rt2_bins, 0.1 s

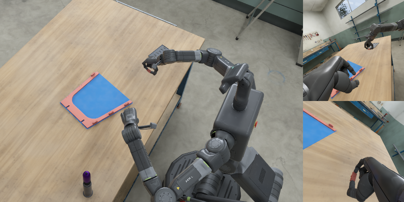R 594 -226 62, -1 5 -100, 96 -29 -2, 14, tips 17 27 106, 18 67 107, 6 45 62, -10 43 56, -22 41 51. L 485 199 198, 1 -44 -90, -65 68 -34, 7, tips 15 -31 125, 15 -62 125, 7 -44 74, -10 -40 66, -21 -39 59. Base. Camera 157 1080 1631, 17 -57 -80, -89 -43 12

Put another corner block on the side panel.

0 118 134 134 131 128 150 255 128 128 128 128 128 128 128 128 128 128 128 128 128 128 128 135 111 129 125 127 125 235 128 128 128 128 128 128 128 128 128 128 128 128 128 128 128 128 128 128
